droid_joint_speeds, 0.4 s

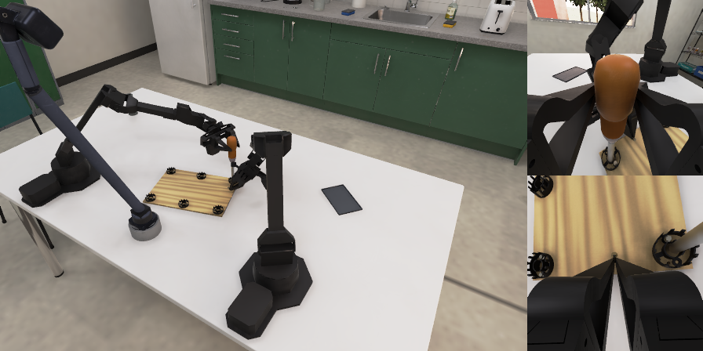R joints 37 21 109 42 56 89, 312 -138 783, -30 46 -83, 94 26 -20, 2. L joints 48 43 67 91 56 73, 365 -115 931, -25 -95 -17, -97 25 1, 37. Camera -491 -757 1633, 68 40 -62, 52 -86 0

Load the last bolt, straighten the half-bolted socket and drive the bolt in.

[0.00, 0.00, 0.00, 0.00, 0.00, 0.00, 1.00, -0.01, 0.00, -0.01, -0.01, 0.00, 0.01, 0.52]
